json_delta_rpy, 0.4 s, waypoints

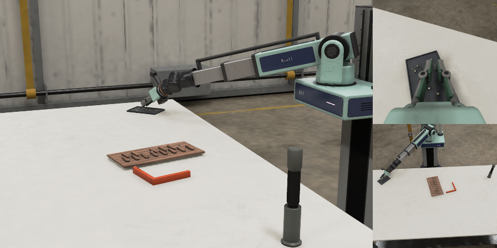R 626 -642 33, 39 -75 -53, -89 -46 0, 12. Base. Camera 1272 1816 601, -31 -91 -26, -95 33 -1

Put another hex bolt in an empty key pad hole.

{"arm": {"position": {"x": -0.2, "y": 0.1, "z": -14.0}}, "base": {"forward": 0.0, "left": -0.2, "turn_left": 0.0}}
